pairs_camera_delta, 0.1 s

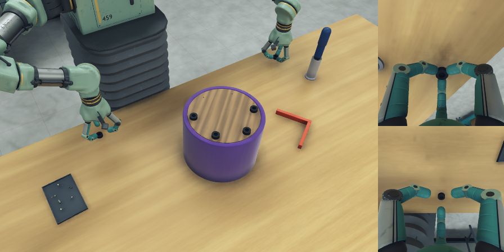R -296 18 1168, -1 65 76, -100 0 -1, 43, tips 0 -30 133, 26 15 133, -25 15 133. L 373 -291 1495, -1 65 76, -100 1 -1, 20, tips 0 20 131, 15 -6 132, -16 -7 131. Base. Camera 973, 0 -65 -76

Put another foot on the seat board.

R: position x=+0 y=+0 z=+1 rotation rx=+0.0 ry=+0.0 rz=-0.1 grip=+1 thumb thumb_x=+0 thumb_y=+0 thumb_z=+0 index index_x=-1 index_y=+0 index_z=+0 middle middle_x=+1 middle_y=+0 middle_z=-1 | L: position x=-1 y=-15 z=-18 grip=-15 thumb thumb_x=+0 thumb_y=-3 thumb_z=-2 index index_x=-4 index_y=+2 index_z=-3 middle middle_x=+5 middle_y=+2 middle_z=-2 | base forward=+0 left=+0 turn_left=+0.0
